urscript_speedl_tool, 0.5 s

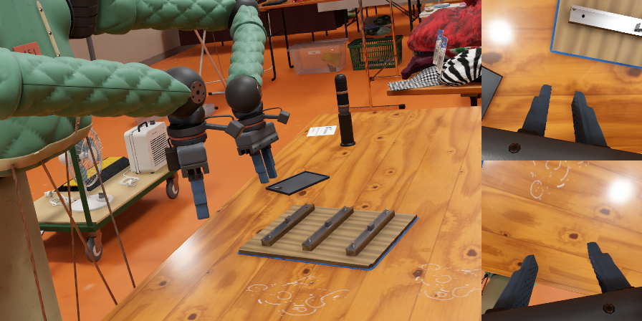R -139 433 1207, 0 100 0, 13 0 -99, 60. L -18 546 1662, 14 99 -10, -58 0 -82, 26. Camera 635, -4 29 96, 99 15 0

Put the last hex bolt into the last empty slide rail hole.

speedl(in_tool([0.000, -0.002, -0.001, 0.00, 0.00, 0.00]), a=5) # right
rq_move(116) # right
speedl(in_tool([-0.111, -0.197, -0.004, 0.00, -0.26, 0.06]), a=5) # left
rq_move(195) # left
